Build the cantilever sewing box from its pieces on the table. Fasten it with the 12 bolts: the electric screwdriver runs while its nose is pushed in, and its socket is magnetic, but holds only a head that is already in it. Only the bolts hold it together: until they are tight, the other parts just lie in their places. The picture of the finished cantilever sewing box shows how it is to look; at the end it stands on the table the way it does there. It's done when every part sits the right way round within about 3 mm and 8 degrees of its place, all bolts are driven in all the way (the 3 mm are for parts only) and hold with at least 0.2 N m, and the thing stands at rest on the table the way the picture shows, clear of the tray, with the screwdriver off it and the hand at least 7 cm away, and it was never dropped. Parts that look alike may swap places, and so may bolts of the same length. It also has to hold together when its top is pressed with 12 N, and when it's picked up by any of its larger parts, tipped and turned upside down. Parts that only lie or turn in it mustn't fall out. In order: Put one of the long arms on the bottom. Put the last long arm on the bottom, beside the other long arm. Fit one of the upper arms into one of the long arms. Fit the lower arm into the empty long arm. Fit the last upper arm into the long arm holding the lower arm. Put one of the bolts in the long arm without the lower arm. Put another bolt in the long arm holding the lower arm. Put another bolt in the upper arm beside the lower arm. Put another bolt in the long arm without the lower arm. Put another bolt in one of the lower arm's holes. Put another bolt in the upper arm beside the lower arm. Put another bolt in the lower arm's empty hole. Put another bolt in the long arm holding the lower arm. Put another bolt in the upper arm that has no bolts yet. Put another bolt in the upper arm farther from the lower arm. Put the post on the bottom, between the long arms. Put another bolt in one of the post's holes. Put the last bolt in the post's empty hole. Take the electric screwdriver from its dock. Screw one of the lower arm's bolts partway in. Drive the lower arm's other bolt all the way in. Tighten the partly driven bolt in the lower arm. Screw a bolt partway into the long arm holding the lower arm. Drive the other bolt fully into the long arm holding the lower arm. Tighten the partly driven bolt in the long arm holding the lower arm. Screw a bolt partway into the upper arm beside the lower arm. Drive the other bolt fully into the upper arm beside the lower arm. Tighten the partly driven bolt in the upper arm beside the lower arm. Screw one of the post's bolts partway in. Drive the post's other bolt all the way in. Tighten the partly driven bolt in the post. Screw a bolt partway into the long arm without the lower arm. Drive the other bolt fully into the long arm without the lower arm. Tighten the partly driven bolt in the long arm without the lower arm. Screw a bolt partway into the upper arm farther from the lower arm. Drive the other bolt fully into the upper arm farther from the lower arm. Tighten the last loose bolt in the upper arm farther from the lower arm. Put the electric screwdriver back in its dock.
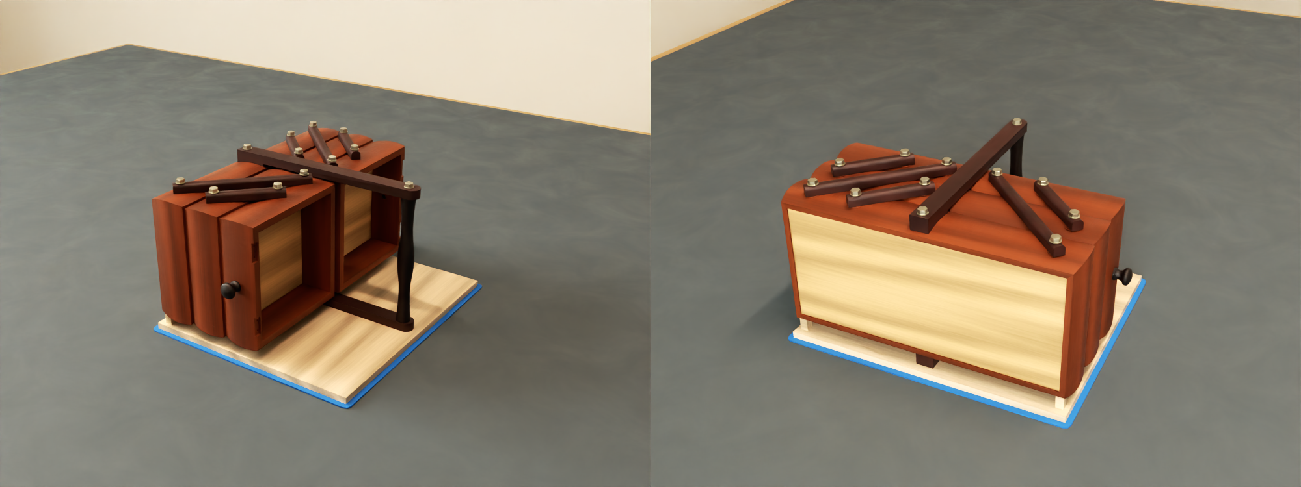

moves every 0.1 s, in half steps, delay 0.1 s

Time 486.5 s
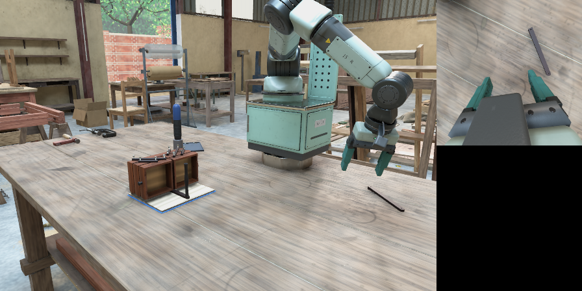C515 R598571453494594534599510489080e548468471

R559530496501474487500
R542534496502482491500
R524540498501490494500
R508538500
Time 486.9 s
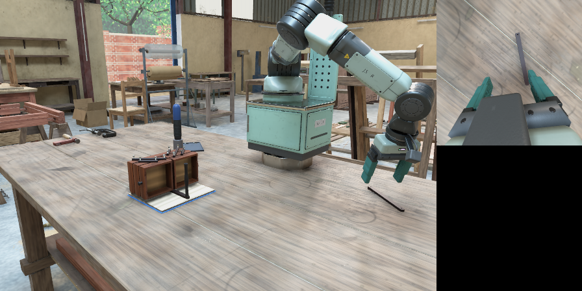C515 R610578452496594535600501508080e555477467

R502532500
R500522500
R500516500
R500510500
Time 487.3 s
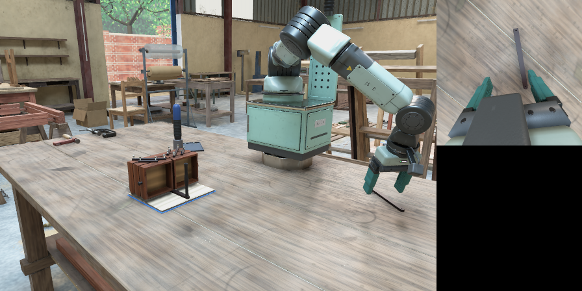C515 R611585452497594535600500510080e557482466

hold
hold
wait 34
R500500500500498500494
R504502501496498499500
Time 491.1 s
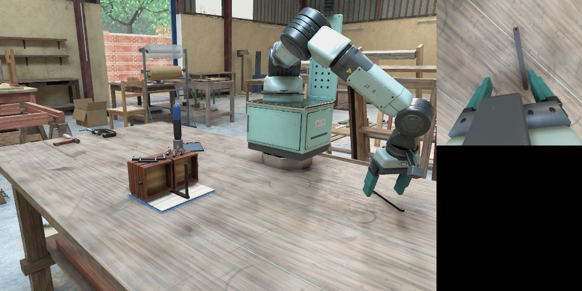C515 R611586452497594535600499509080e557483466

R509506502489500498500
R515510503481500498494
R520512506475498498500
R524512507472498496494
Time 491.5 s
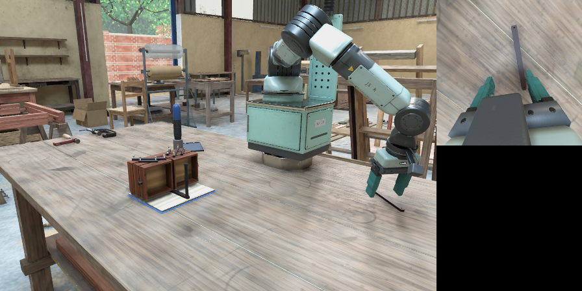C515 R613587453498596528599500510070e558480466

R522512507474498496500
R520512506477500497494
R518510506481500498500e526480506
R514510505485498497494
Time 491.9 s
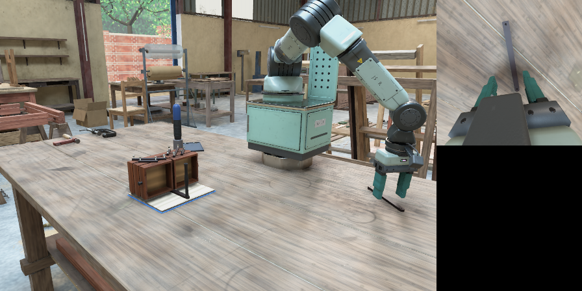C515 R618590454499600509599500511058e564474468

R509512504489498498500
R504512501494500499494
R502512501
R500508500500500500494
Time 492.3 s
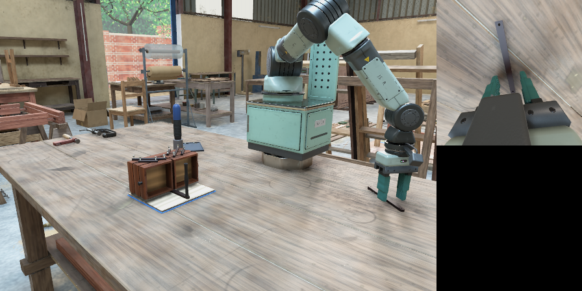C515 R620592455500600501599500512046e568472469

R500502500500500500500
R500500500500500500494
hold
R500500500500500500494
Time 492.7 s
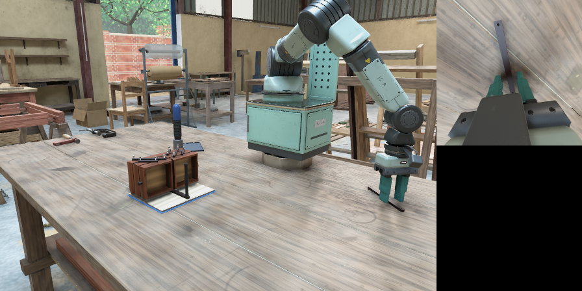C515 R620593455500600501599499512034e568473468

hold
hold
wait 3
R500500500500500500503
hold
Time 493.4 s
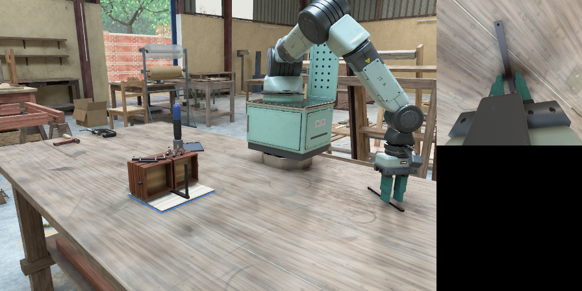C515 R620593455500600501599499512028e568473468

R500502500
R500508500500500500496
R502514500
R502512500
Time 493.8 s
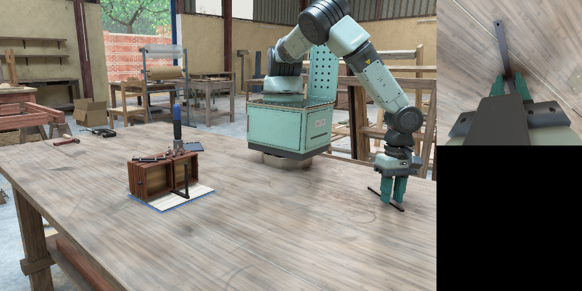C515 R620594455500600501599499512027e569473468

R500508500
hold
hold
R500502500500500500494
hold
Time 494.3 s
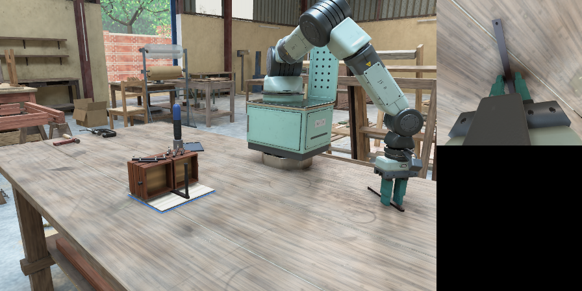C515 R620595455500600501599500512027e569474468

hold
R502502500500500498494
hold
R500502502500500500494
